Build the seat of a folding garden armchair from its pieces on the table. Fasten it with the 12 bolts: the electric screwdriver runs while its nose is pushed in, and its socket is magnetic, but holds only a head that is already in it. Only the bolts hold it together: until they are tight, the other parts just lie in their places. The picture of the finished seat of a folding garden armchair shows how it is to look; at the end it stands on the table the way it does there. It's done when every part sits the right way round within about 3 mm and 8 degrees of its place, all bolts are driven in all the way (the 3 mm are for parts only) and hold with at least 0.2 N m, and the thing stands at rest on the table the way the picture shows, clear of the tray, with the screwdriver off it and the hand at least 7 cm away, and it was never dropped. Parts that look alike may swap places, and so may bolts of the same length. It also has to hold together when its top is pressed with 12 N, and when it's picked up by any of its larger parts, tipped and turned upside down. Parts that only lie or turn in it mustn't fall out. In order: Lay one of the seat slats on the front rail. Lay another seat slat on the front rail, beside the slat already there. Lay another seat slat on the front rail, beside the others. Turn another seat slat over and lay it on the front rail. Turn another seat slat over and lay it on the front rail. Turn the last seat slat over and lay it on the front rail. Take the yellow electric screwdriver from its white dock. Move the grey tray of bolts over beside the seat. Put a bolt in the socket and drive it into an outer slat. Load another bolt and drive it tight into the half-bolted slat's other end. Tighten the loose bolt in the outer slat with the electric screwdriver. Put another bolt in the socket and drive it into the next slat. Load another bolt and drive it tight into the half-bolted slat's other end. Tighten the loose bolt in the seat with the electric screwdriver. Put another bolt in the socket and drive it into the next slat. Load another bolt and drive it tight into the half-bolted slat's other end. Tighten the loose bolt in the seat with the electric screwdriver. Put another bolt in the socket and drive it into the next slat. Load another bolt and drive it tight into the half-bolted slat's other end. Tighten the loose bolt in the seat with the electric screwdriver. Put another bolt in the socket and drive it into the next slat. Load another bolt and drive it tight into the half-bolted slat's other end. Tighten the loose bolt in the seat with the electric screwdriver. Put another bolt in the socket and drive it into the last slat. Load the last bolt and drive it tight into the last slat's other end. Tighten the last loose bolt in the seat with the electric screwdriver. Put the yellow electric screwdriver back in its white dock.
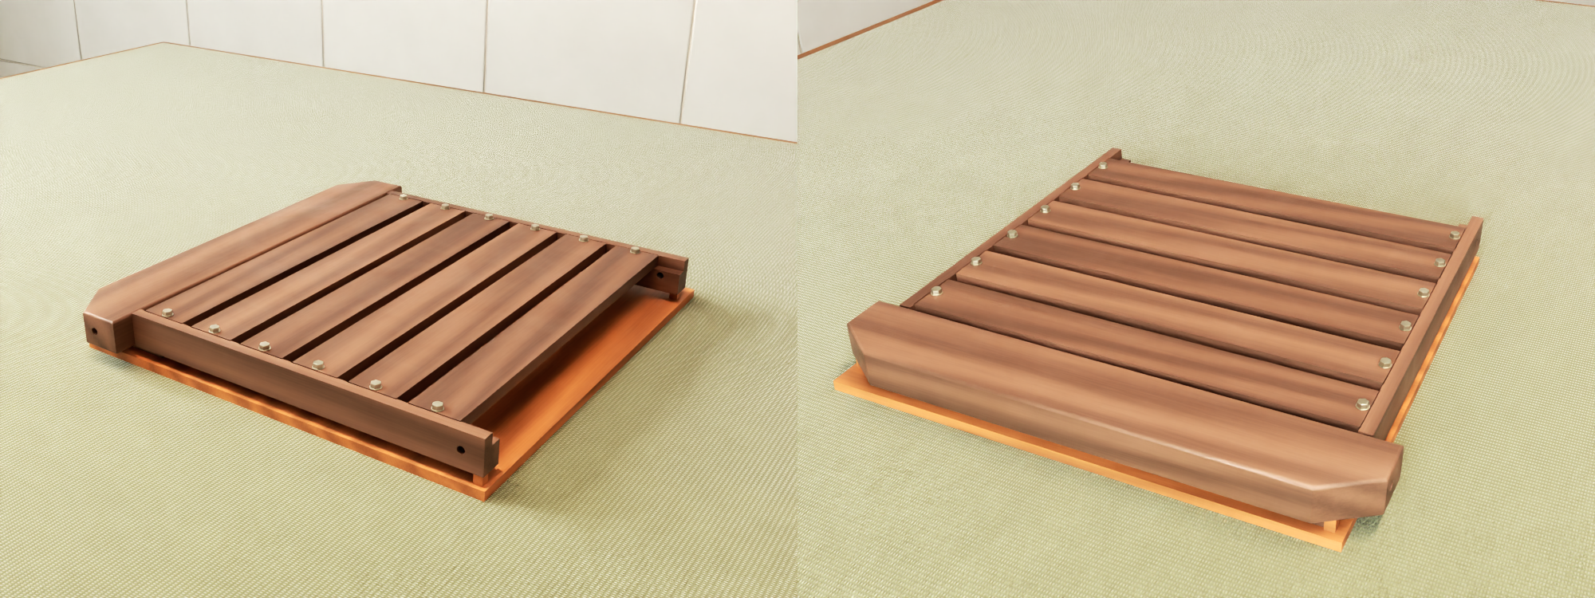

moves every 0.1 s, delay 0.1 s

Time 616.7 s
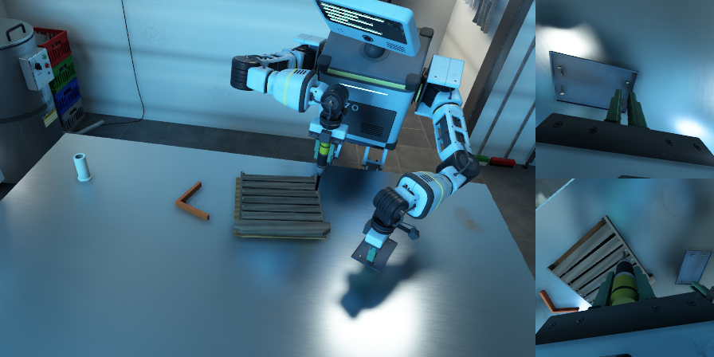C539 R560691511500600500593500464032e494637549 L596729444500600500441500419011e659675488

R500507500
R500503500
R500500499
R500501499
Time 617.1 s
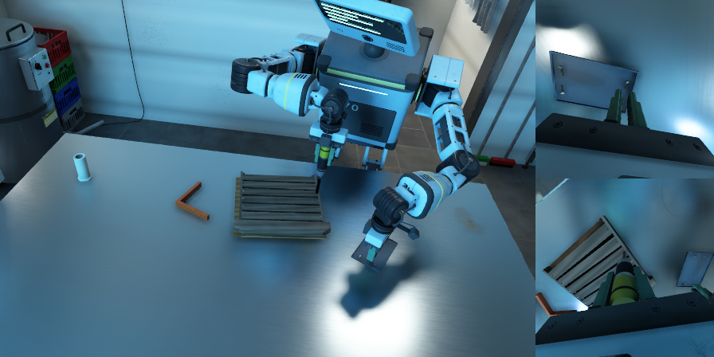C539 R560692511500600500593500464032e494638549 L596729444500600500441500419011e659675488

R501501500
R501501501
R501501502
R500501503
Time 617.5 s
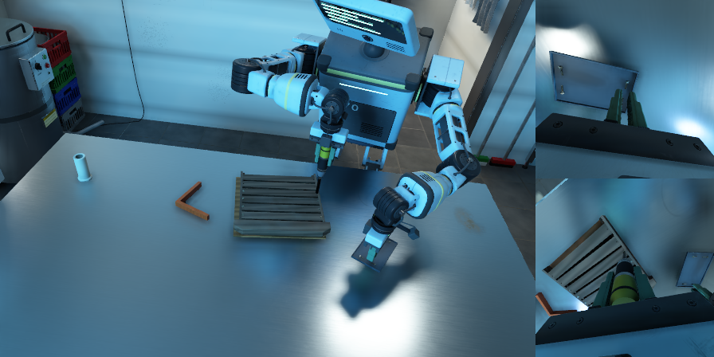C539 R561692511499600500593500464032e494638549 L596729444500600500441500419011e659675488

R498501502
hold
R498502499
R499501498
